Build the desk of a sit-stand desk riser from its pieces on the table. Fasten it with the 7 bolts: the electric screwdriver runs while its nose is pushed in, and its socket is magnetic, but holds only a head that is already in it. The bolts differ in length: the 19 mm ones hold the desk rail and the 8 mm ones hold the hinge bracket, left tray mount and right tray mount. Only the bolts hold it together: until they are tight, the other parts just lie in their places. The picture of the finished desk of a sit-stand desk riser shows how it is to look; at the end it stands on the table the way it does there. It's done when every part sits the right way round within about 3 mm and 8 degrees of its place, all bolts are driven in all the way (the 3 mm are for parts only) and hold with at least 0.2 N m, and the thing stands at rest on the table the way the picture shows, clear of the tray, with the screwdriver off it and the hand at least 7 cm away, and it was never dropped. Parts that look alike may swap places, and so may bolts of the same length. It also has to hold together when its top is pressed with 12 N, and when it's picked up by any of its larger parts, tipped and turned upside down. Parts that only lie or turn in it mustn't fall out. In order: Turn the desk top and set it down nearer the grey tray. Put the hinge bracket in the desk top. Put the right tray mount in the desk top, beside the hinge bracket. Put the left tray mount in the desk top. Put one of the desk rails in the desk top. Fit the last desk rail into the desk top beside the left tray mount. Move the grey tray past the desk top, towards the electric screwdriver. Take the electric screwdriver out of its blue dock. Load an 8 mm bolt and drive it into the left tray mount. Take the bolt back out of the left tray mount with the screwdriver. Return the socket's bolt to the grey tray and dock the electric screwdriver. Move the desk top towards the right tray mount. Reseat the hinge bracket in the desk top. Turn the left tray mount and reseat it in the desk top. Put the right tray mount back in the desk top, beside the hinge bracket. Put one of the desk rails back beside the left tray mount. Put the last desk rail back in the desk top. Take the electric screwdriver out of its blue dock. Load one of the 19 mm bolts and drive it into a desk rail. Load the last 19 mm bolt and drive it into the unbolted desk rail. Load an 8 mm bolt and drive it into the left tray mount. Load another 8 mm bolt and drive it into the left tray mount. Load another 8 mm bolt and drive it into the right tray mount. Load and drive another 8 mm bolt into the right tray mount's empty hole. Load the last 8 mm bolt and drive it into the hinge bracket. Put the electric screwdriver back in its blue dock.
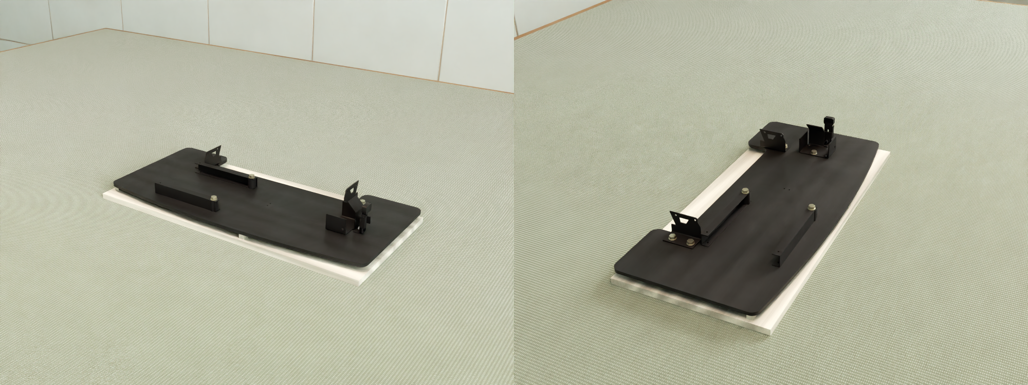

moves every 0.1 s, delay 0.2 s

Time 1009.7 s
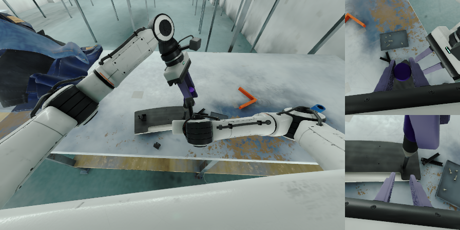C554 R515620325498580559600502501040e591573294 L522590334546587483467499406037e439555297 E494554

hold
hold
hold
hold
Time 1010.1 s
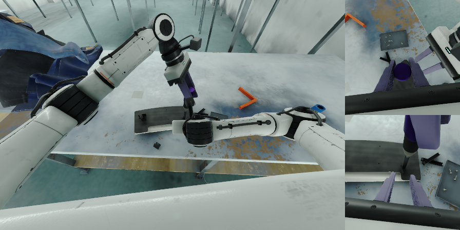C554 R515620325498580559600502501040e591573294 L522590334545587483466499406037e440555297 E494554

hold
R497500501500500500482
R488498503500501500500
R480497506501502499460e475501510
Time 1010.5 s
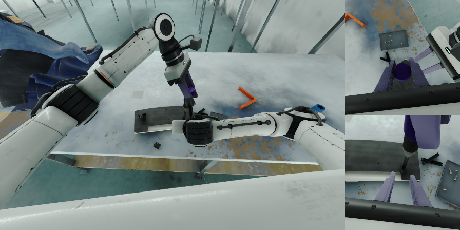C554 R515620325498580559600502501040e591573294 L522590334545587482466498406037e440555297 E494554

R475497507501502499500
R473497508501503499500
R473498508502503500500
R477501508502502500500
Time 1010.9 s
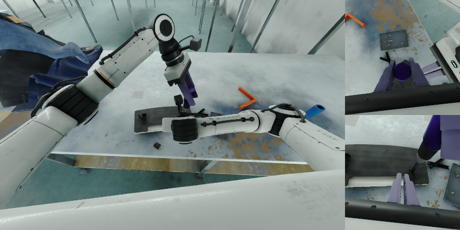C554 R506620328501580560600500498000e581574298 L522590334546587483467499406037e440555297 E494554

R486508508501501500500
R494513508
R497514507e500501500
R499513505
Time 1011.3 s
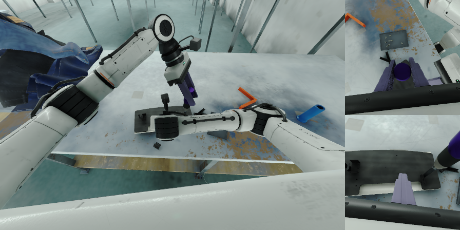C554 R498622332504579562600500494000e570575300 L522590334546587483467499406037e440555297 E494554

R499510502
R500508500
R500508499
R501509499
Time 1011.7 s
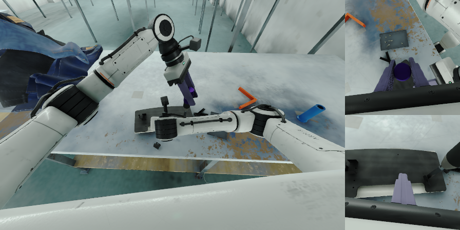C554 R497626334503578562600500495000e570576299 L522590334546587483467499406037e440555297 E494554

R501510499
R501512499
R501513499
R502513499
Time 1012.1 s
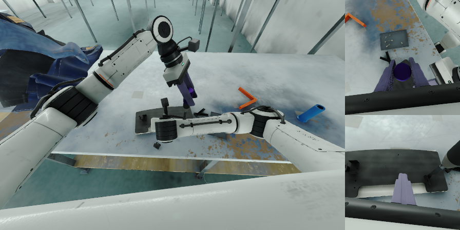C554 R497627334503578563600501495000e570577299 L522591334547587483467499406036e439556297 E494554

hold
hold
hold
hold
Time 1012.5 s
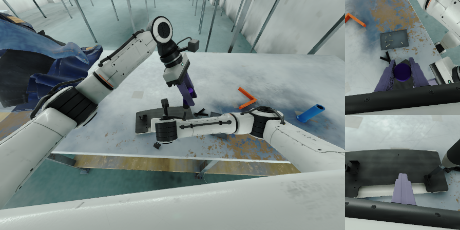C554 R497627334503577563600501494000e570577299 L521591334547587483467499406037e439556297 E494554

L503498500500500502500
L502497500
hold
hold
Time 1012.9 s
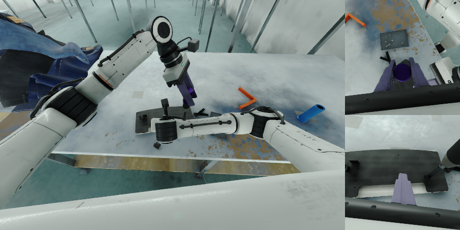C554 R497627334503577564600501494000e570577299 L521591334547587483467500406036e438556297 E494554

hold
hold
L502498500499501502500
hold
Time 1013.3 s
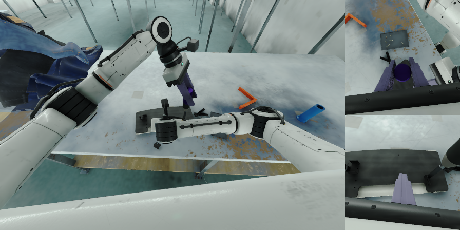C554 R497627334503577564600501495000e570577299 L521591334547587483467500406037e438556297 E494554

hold
hold
L503498500
hold
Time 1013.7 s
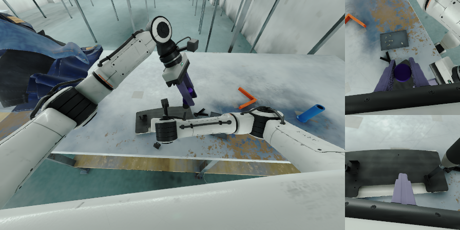C554 R497627334503577564600501495000e570577299 L521591334547587483467500406037e438556297 E494554

hold
L503499500
L502498500
L502498500500500503490
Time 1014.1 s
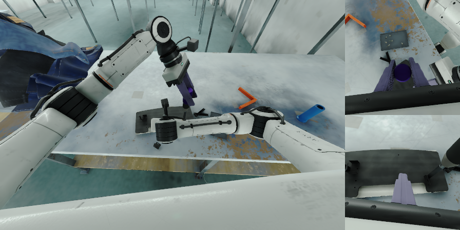C554 R497627334503577564600501495000e570577299 L522591334547586483467500406037e438556297 E494554

L502498500500500502490
L502498500499500502490
L502498501499500503490
hold
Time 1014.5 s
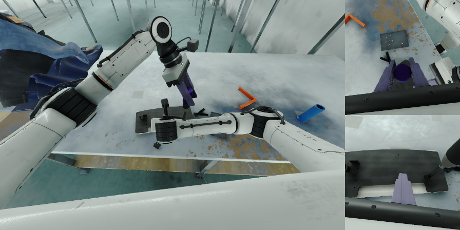C554 R497627334503577564600501495000e570577299 L521591334548586483467500406036e438557297 E494554

hold
L502498500500501502490
L502498500500501502490
L502498500499500503490
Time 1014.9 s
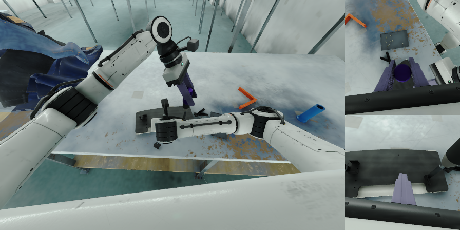C554 R497627334503577564600501495000e570577299 L522591334547587483467500406037e438556297 E494554

L502498500499500503490
L502498500
hold
hold
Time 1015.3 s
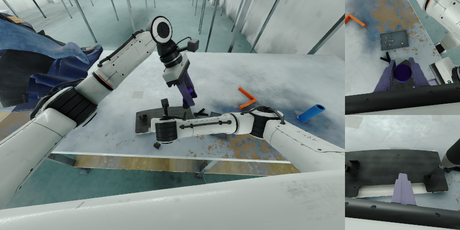C554 R497627334503577564600501495000e570577299 L522591334547587483467500406037e438557297 E494554

hold
hold
hold
L502498500499500502490
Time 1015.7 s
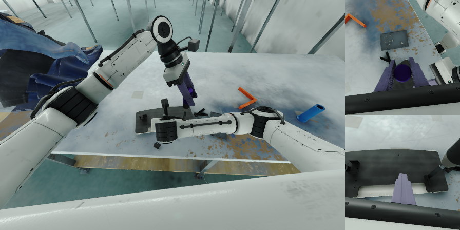C554 R497627334503577564600501495000e570577299 L522591334547587483467500406037e439556297 E494554

L502498500499500502490
L502498500499501503490
L502498500499501503490
hold
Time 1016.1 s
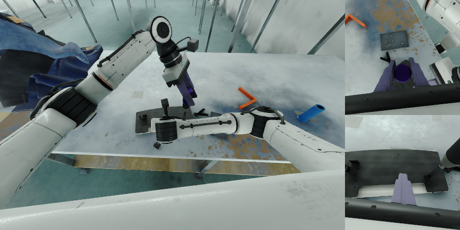C554 R497627334503577564600501495000e570577299 L522591334547586483467500406037e438557297 E494554

hold
hold
L502498500499500503490
L502498500499500503490
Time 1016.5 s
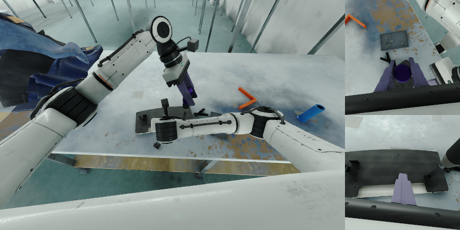C554 R497627334503577564600501495000e570577299 L522591334547586483467500406037e438556297 E494554

L502499500499500503490
L501499500499500503490
hold
hold
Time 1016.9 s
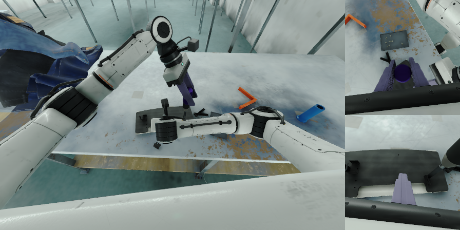C554 R497627334503577564600501495000e570577299 L522591334547586483467500406037e438556297 E494554

hold
hold
hold
hold
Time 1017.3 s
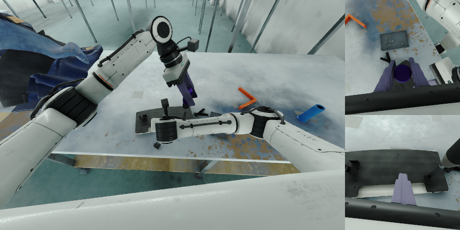C554 R497627334503577564600501495000e570577299 L522591334547586483467500406037e438557297 E494554

hold
hold
hold
hold
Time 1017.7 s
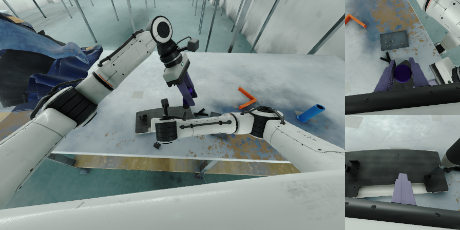C554 R497627334503577564600501495000e570577299 L522591334547587483467500406037e438556297 E494554

L501499500499500502490
L501499501499500503490
L502499501499500503490
L502499500499501503490
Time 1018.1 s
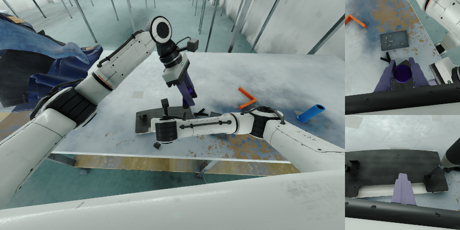C554 R497627334503577564600501495000e570577299 L522591334548586484467500406037e438557297 E494554

hold
L501499500
hold
hold
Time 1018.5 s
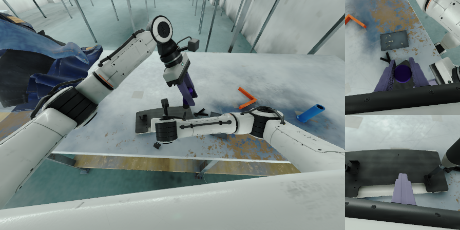C554 R497627334503577564600501495000e570577299 L522591334547587483466500406037e439556297 E494554

hold
hold
hold
hold
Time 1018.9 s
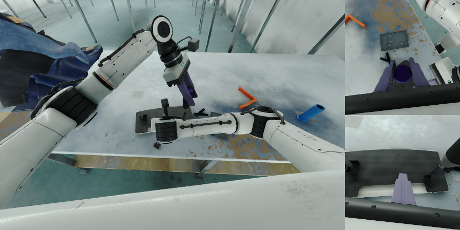C554 R497627334503577564600501495000e570577299 L522591334547587483466500406037e439556297 E494554

L501499501499498503500
R501514498 L501499502499494503500
L501499503499490503500
R501515499 L501499503499489503500
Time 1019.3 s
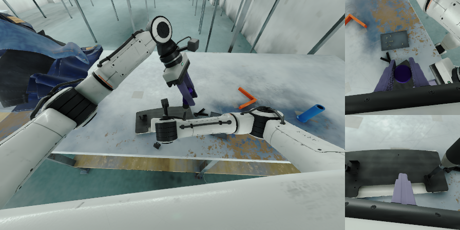C554 R497627334503577564600501495000e570577299 L522590334548586484469500405037e438557297 E494554

R501516499 L501499503499489502500
L501499503499489503500
L501500503499489503500
L501499503498489502500
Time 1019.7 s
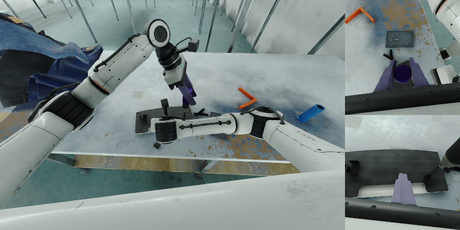C554 R497627334503577564600501494000e570577299 L522590335550586493485500401037e435559296 E494554

L501499503498488502500
L501500503498488503500
L500500503498489502500
L500500503498489502500
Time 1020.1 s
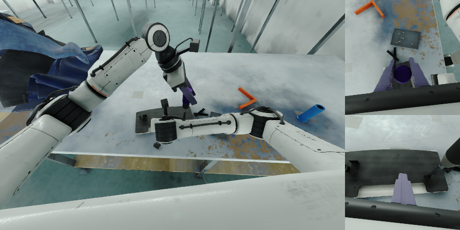C554 R497627334503577564600500494000e569577299 L522590336550586501500501400037e433561296 E494554

L501500503498490503500
hold
hold
L501500500498499502490
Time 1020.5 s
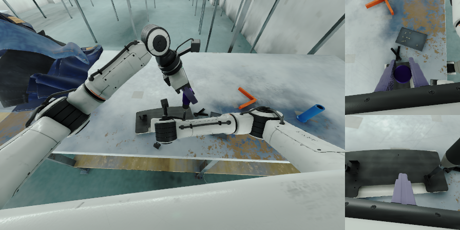C554 R497627334503577564600500494000e569578299 L522590338550586509518501402036e431562295 E494554

L501500500498499502490
L501500500498500502490
hold
hold
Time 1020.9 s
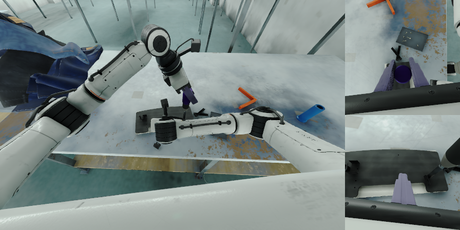C554 R497627334503577564600500494000e569577299 L522590338549586510519501402037e431562295 E494554

hold
hold
hold
hold
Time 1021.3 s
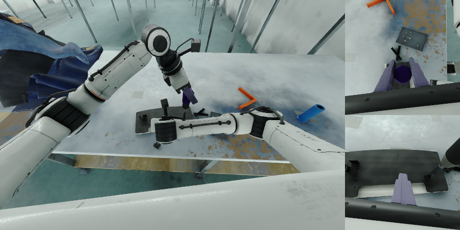C554 R497627334503577564600500494000e569577299 L522590338549586510518501402037e431562295 E494554

hold
L501500500
hold
hold
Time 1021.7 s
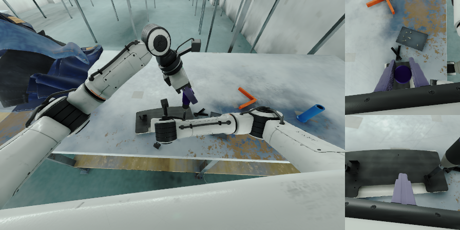C554 R497627334503577564600500494000e569577299 L522590338549587510518501402037e431562295 E494554

L502500500
L504500499498500504500
L506500499498500505500
L506500499499500505500
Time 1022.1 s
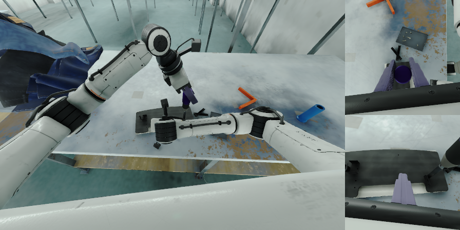C554 R497627334503577564600500494000e569577299 L522590338549587510518501402037e431562295 E494554

L505500499499500505500
L506500498499500505500
L506500498499500505500
L506500498499500506500
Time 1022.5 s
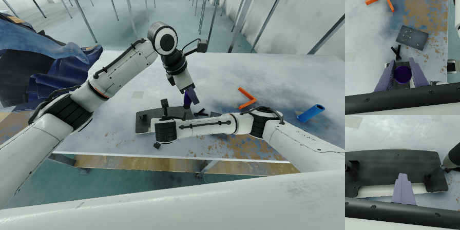C554 R497627334503577564600500494000e569577299 L524591337545588511519502402037e434560296 E494554

L505500499498500505500
L505499499498500504490
L505499498499500504490
L504499497499500504490
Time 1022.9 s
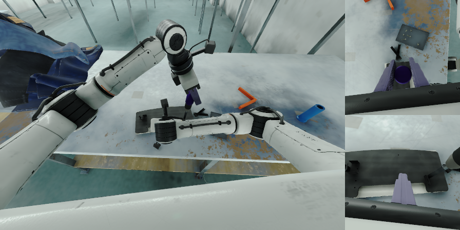C554 R497627334503577564600501494000e569577299 L526591337540591511519504402037e437558297 E494554

L504499498499500505490
L506500498499501506500
L507500497499501506500
L508500497500500505500
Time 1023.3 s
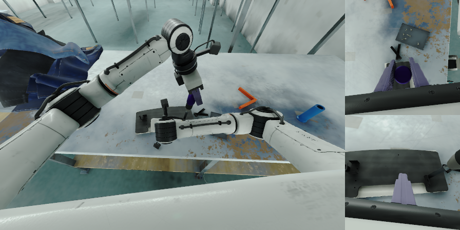C554 R497627334503577564600500494000e569577299 L527591337537592512519505402037e440557297 E494554

R501516498 L509501497500500505500
L510501497500501506500
L511501496500501506500
L512502496500501506500
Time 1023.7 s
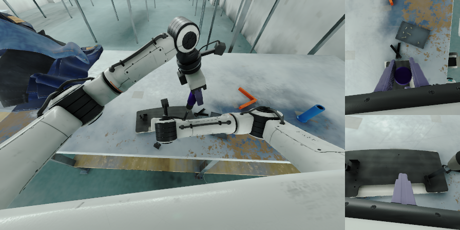C554 R497627335504577564600500494000e570577299 L528592337533594512519506402037e443555298 E494554

L512501496501501505500
R501501501500500500500 L501500501500500500500
hold
hold
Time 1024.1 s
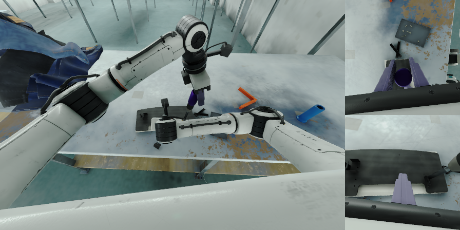C554 R497627335504576565600500494000e570577299 L529592336528595513518508402037e447553298 E494554

hold
hold
hold
hold
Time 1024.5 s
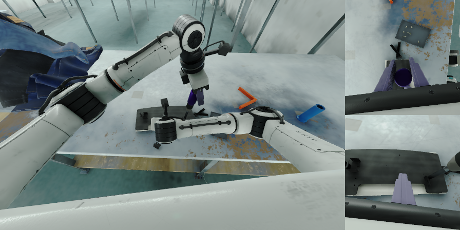C554 R497626335504576565600500494000e569577299 L528592336530595513518507402037e445553297 E494554

hold
hold
hold
hold
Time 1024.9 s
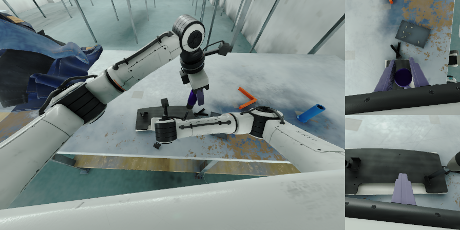C554 R497626335504576565600500494000e569577299 L529592336530595512518507402037e445553297 E494554

hold
hold
hold
hold
